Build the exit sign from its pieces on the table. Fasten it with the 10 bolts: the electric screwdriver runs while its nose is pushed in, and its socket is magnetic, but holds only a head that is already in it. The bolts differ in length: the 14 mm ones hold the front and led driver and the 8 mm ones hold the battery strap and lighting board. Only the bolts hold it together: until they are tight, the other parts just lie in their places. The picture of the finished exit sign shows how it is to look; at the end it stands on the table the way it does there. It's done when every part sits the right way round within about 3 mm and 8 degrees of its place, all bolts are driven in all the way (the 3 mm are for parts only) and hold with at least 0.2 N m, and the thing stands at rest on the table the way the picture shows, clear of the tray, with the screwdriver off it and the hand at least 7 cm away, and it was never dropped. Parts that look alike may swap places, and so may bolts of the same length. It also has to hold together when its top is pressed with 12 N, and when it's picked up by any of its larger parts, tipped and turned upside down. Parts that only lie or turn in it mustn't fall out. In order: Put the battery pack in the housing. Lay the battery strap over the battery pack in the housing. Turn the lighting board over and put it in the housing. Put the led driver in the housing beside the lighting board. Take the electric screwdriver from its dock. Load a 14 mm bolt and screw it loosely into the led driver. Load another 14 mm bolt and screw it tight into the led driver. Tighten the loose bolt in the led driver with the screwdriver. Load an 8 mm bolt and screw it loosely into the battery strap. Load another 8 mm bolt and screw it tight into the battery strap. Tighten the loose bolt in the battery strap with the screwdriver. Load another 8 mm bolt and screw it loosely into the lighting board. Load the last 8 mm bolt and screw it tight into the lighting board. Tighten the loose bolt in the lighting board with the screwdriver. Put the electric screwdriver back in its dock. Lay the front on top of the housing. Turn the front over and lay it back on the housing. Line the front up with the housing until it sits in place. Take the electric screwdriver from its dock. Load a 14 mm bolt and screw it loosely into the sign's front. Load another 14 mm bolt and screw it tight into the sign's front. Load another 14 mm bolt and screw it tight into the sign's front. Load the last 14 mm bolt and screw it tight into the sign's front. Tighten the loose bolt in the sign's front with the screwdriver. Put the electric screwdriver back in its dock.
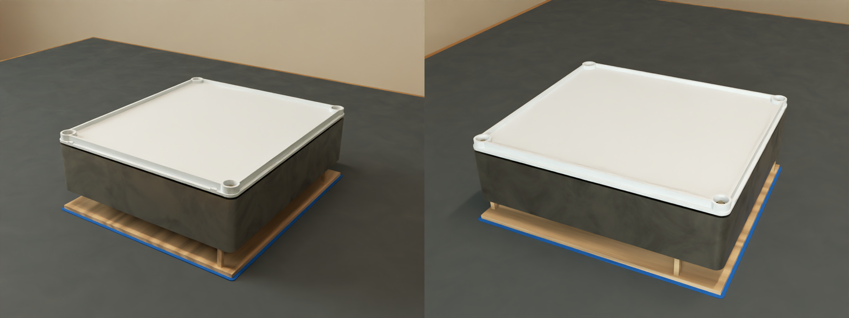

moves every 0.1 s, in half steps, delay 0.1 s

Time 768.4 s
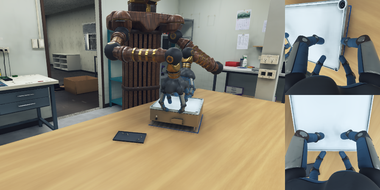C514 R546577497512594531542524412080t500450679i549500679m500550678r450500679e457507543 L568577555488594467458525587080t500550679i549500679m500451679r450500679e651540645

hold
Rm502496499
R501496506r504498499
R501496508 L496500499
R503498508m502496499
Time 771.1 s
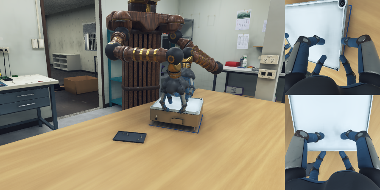C514 R547577497512594531542523412080t500450679i549500679m500550679r450501679e458507543 L568577555488594468458525587078t500551679i547500679m500454678r451503679e651540644

Li501500500
Rm503495498
Lr500496500
Li501500500
hold
Lm500499500
Lt500500499
Rr505494499 Li499500500m500500501r501496500
Lt500499500m500501500r502496500
Rm502495499 Lt500495499i494500499m500506499r506496499
Lt500492498i490500497m500510497r511496497
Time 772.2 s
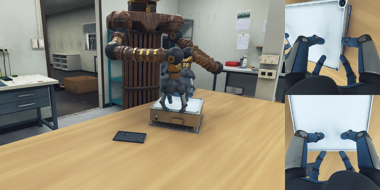C514 R547577497512594531542523413080t500450679i549500679m501549679r451500678e459507543 L568577555489594468457525587080t500552678i548500678m500452679r451504678e651540644

Rr505494500 Lm500509497
Lt500494499i497500499m500504499r508497498
Rm503496499 Lt500497500i503500501m500498501r506497499
Lt500498500i505500502m500495502r504497500
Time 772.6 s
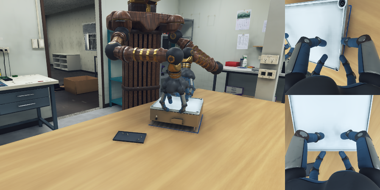C514 R547577497512594531542523413080t500450679i549500679m500549679r450500679e459507543 L568577555489594468457525587069t500550678i540500676m500461676r451503678e651540644

Lt500499500i505500502m500494502r502497500
Rr506495499 Li504500501m500495501
Lt500499500i504500501r501497500
Lt500499500m500497500
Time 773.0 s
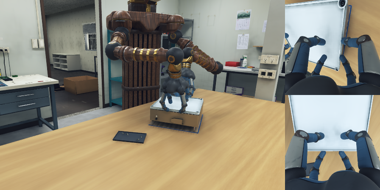C514 R547577497511594531543523413080t500450679i549500679m500549679r450500679e459507543 L568577555488594468457525587076t500551679i545500678m500455678r451503678e651540644

Rm504496499r506495498 Lt500501500r500497500
hold
Lt500499500
Lt500497499i497500499m500503499r504496499
Rm504497499 Lt500494499i494500498m500507498r507496498
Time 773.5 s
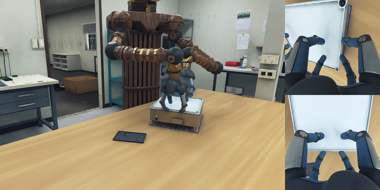C514 R547577497512594531542523412080t500450679i549500679m500549679r450500679e459507543 L568577555488594468458525587079t500551679i547500678m500453678r451504678e651540644

Li494500498r508496498
Rr506495499
Lt500496499i499500500m500501500r507497499
Lt500497499i502500501m500498501r505497499
Lt500498499i503500501m500497501r504497499
R501500506r507495499 Lt500499500i504500501m500495501r502497500
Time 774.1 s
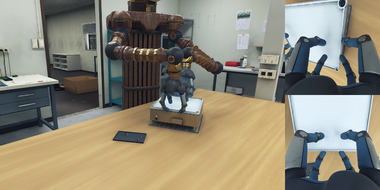C514 R547577497512594531542523412080t500450679i549500679m500549679r450500679e458507543 L568577555488594468457525587073t500551678i543500677m500458677r451503678e651540644

R501500504 Lt500500501i506500501m500493501r499497500
Lt500501501i507500502m500492502r497497501
Rm503498499 Li506500501
L498500500r497496501
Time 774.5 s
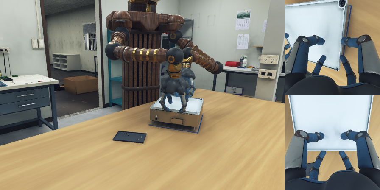C514 R547577497512594531543523413079t500450679i549500679m501549679r451499679e459507543 L568577555488594468458525587081t500551679i549500679m500451679r450503679e651540644

R502498502 L498500502r498495500
R500498500r505496498 L500500502m500499500r498495500
R500498500m502499499 L500500502t500501500r498495500
R498498500 L499500504
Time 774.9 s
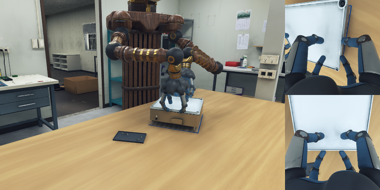C514 R547577497512594531543524413079t500450679i549500679m502548678r452498678e459507543 L568577555488594467457525587083t500551679i552500679m500449679r448502679e651540645

R498496500m500500499r503498499 L499500504r500495501
R498496500m499500500r502499500 L499500504
R496496499500500500500t500497500i504500500m499504501r498500500 L499500506t500505500i504500500m500497500r497497500
R496496497t500494500i507500500m499508501r494501500 L501500506t500505500m500496500r495498500
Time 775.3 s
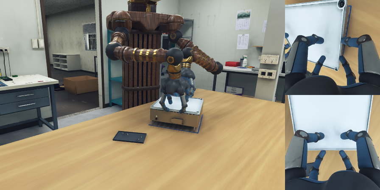C514 R547577496512594531543524413079t500450679i549500679m502548678r453497678e459507543 L568577555488594467457525587084t500552679i552500679m500448679r447498679e651541645

R496496497i506500500m499507501r493501500 Lt500503500
R498496498m499505500r493502500 L501498506r498502500
R498496498m499502500r496502501 L501498508r501503500
L501498506
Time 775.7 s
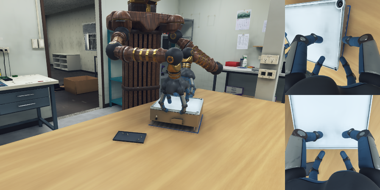C514 R546577495512594532543524413092t500444679i556500679m501556679r445499678e460506543 L569577556488594467457526587092t500556679i555500679m500444679r443498679e651541646

R498498502 L501498504
hold
hold
R500498502
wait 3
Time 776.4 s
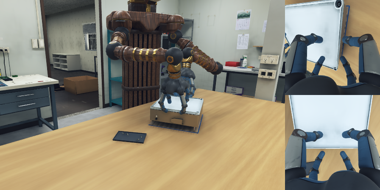C514 R546577495512594532543524413092t500444679i556500679m500556679r444500679e460506543 L569577557488594467457526587092t500556679i556500679m500444679r444500679e651541647

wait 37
Rt500504500i497500500m500497500r504500500 Lt500497500i497500500m500504500r504500500
Rt500505500i495500500m500496500r506500500 Lt500495500i495500500m500506500r506500500
Rt500505500m500496500 L498500500t500495500i495500500
Rt500501500i499500500m499500500r501500500 Lt500497499i496500499m500505499r505500499
Rt500505499i493500499m500493499r507500498 Lt500491497i486500496m500514496r514500496
